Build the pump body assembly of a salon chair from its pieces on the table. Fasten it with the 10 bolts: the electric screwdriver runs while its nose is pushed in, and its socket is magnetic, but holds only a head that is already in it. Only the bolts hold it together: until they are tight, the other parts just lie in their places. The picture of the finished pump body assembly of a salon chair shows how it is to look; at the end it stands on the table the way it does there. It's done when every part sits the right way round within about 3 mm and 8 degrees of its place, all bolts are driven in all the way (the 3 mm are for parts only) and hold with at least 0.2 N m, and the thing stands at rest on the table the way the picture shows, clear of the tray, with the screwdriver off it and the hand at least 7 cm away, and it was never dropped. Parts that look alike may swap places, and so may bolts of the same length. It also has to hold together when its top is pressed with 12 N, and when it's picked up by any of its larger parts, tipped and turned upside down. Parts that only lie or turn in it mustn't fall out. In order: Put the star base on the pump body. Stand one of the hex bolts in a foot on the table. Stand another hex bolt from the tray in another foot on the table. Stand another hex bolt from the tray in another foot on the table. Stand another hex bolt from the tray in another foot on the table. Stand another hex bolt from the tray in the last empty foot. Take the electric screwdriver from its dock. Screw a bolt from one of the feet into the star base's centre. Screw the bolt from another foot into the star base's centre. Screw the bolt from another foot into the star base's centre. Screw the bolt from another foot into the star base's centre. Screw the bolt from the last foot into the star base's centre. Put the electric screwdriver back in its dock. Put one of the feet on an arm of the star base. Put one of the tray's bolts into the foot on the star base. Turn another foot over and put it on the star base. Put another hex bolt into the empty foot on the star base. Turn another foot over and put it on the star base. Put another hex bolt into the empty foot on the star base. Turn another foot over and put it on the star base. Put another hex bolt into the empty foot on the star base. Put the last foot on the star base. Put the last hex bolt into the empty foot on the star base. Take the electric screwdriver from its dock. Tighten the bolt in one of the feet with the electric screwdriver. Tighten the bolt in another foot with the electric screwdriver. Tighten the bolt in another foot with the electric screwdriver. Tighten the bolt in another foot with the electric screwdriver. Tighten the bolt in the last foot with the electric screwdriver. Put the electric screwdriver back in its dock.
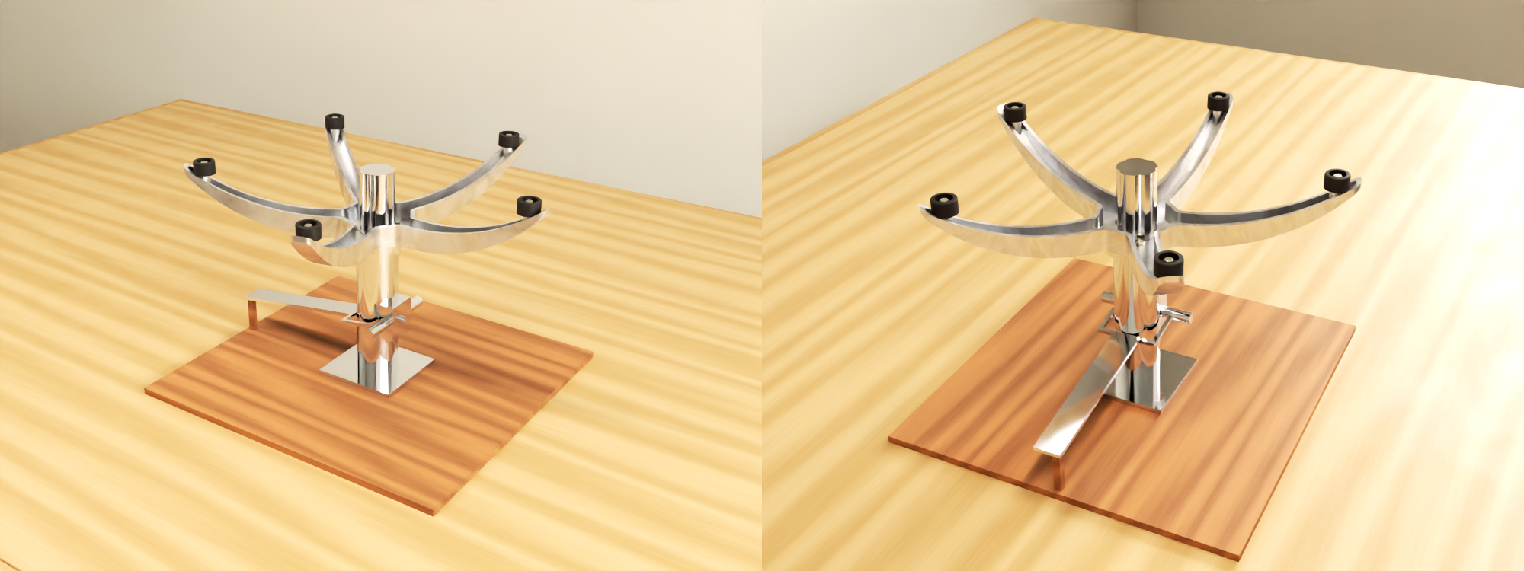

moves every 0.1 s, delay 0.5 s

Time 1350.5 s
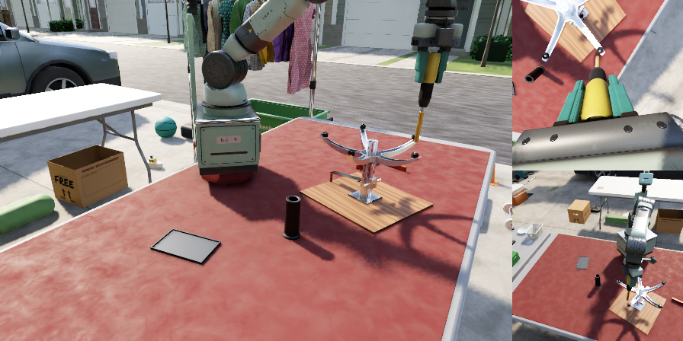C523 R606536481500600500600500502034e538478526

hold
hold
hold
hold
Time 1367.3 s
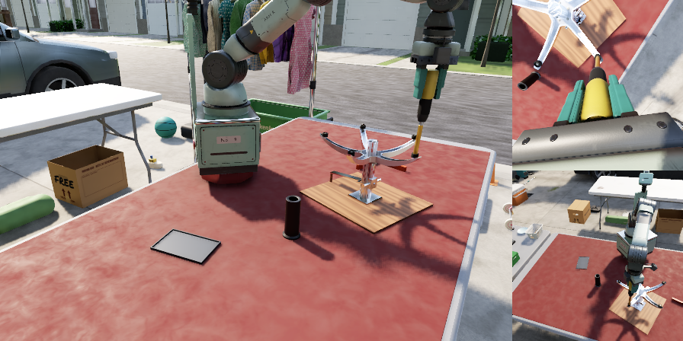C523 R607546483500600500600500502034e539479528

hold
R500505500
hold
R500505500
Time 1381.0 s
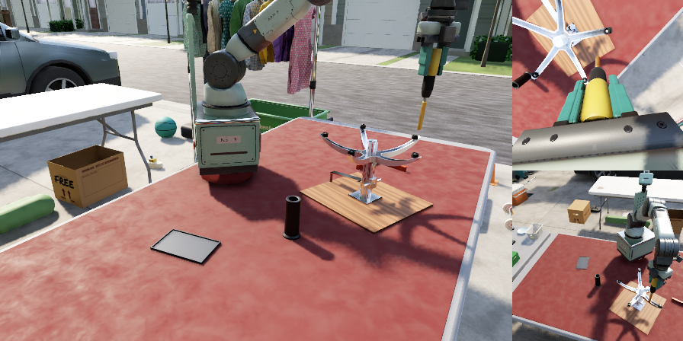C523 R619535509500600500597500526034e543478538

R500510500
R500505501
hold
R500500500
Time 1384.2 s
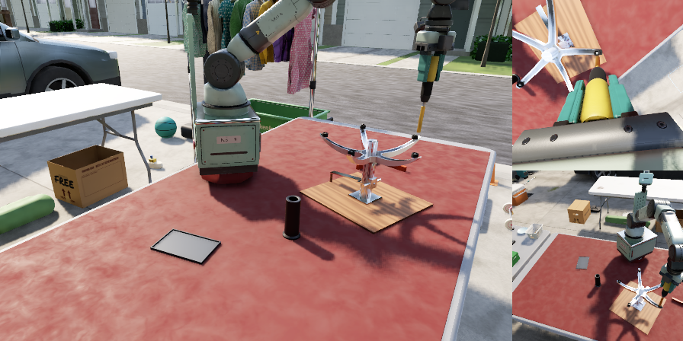C523 R624541521501600500593499536034e545480544

R499500503
R500500502
hold
hold
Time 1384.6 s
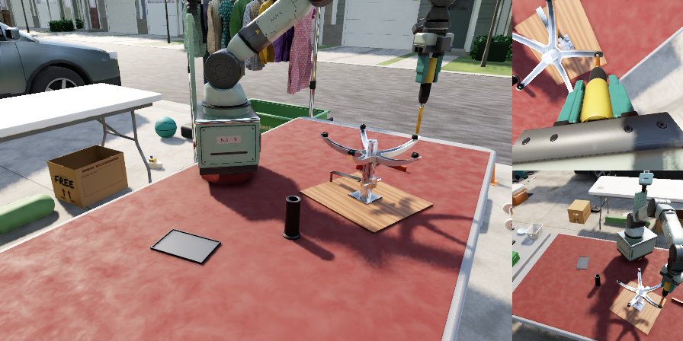C523 R623543522501600500593499536034e545479545

hold
hold
hold
hold
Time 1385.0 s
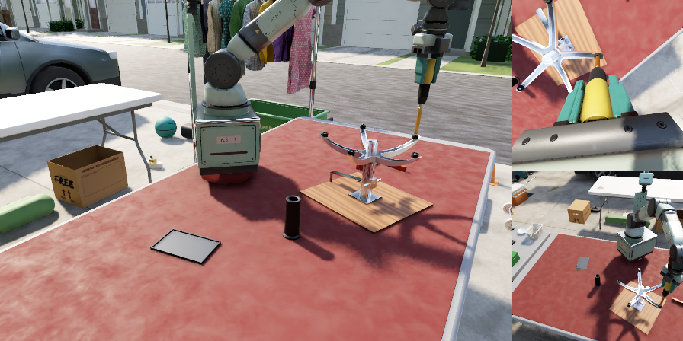C523 R623543523501600500593499536034e544479546

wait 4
R500500500
R500501500
R500502500
hold
R500502500
R500499500
hold
hold
hold
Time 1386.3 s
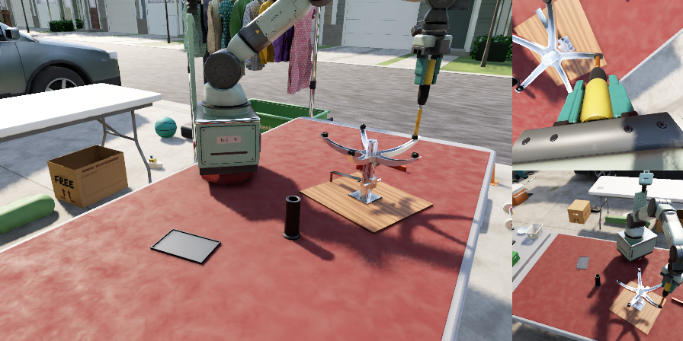C523 R623544523501600500593499536034e545479546

hold
hold
hold
hold
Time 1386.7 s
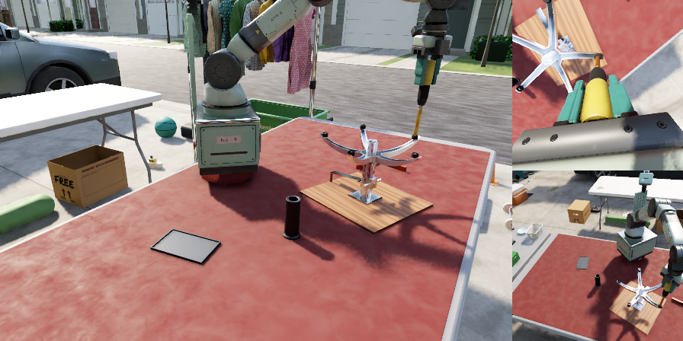C523 R623544523500600500593500536034e545479546

hold
hold
hold
hold
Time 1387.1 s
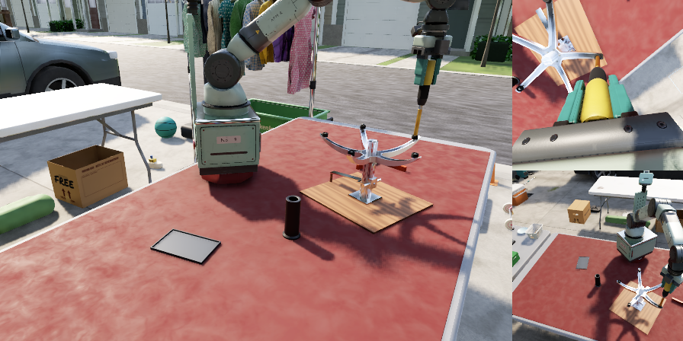C523 R623544523500600500593500536034e545479546

hold
hold
hold
hold
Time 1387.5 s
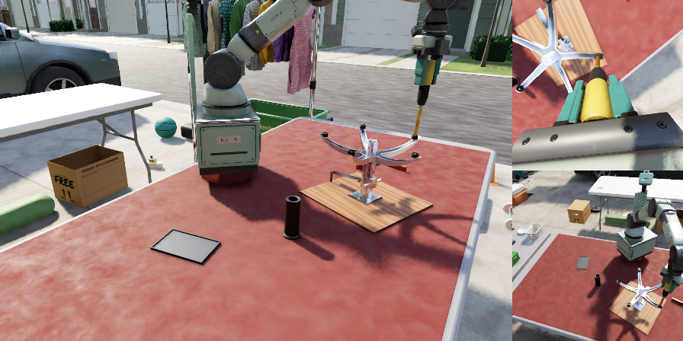C523 R623544523500600500593500536034e545479546

hold
hold
hold
hold
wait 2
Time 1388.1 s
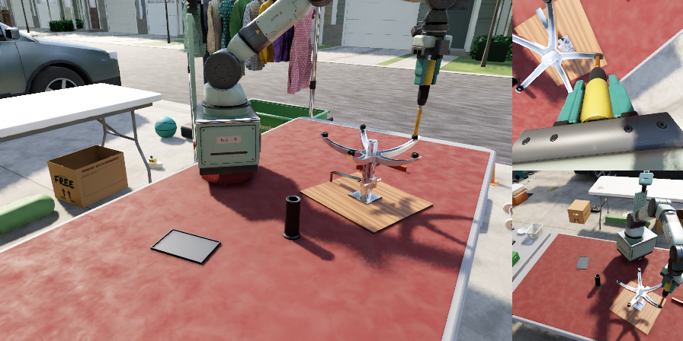C523 R623544523500600500593500536034e545479546

hold
hold
hold
hold
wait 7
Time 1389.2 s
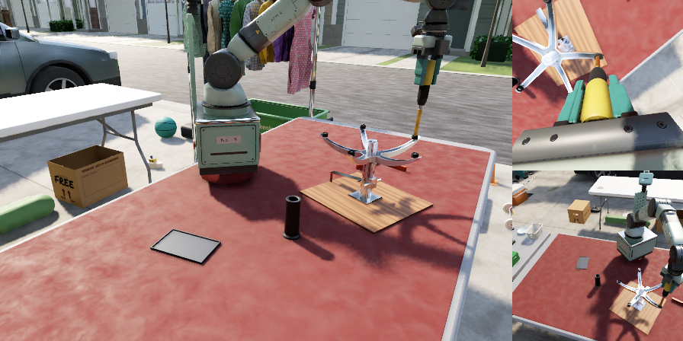C523 R623544523500600500593500536034e545479546

hold
hold
hold
hold
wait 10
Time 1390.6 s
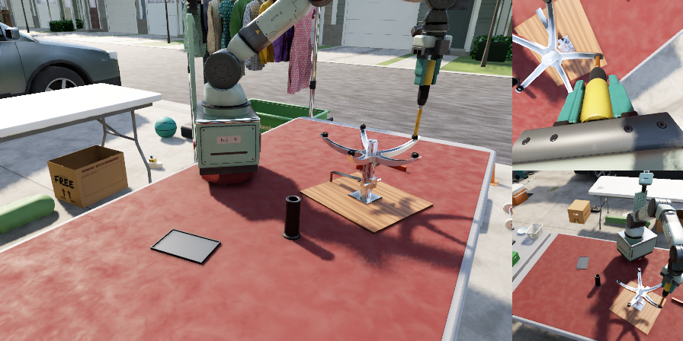C523 R623544523500600500593500536034e545479546

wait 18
R499499500
hold
R499499500
hold
hold
hold
hold
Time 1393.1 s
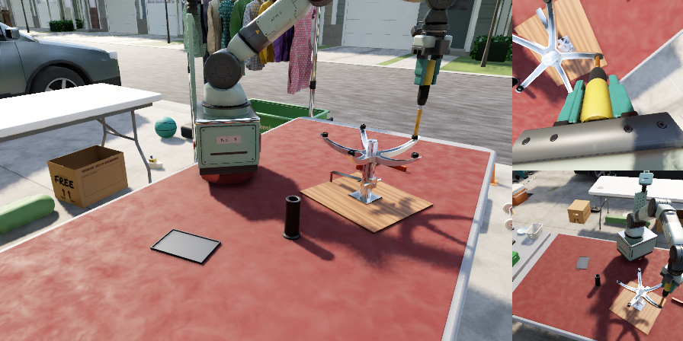C523 R623544523500600500593500536034e545479546

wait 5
R500500500
R500502500
R500504500
R500505500
R500505500
hold
hold
hold
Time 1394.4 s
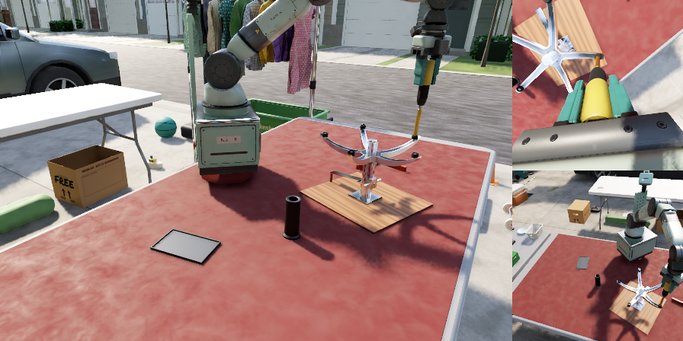C523 R623544523501600500593499536034e544479546

hold
R500504500
hold
R500505500
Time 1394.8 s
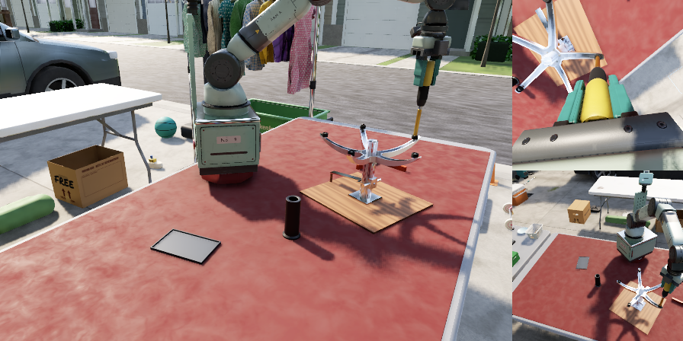C523 R623545523501600500593499536034e544479546

hold
hold
hold
R500505500
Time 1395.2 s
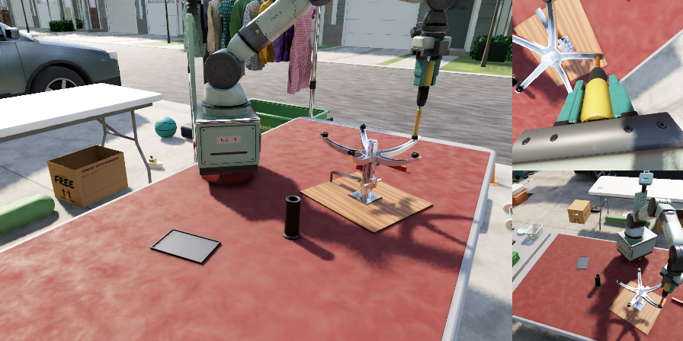C523 R623545523501600500593499536034e544479546

hold
R500505500
hold
R500505500
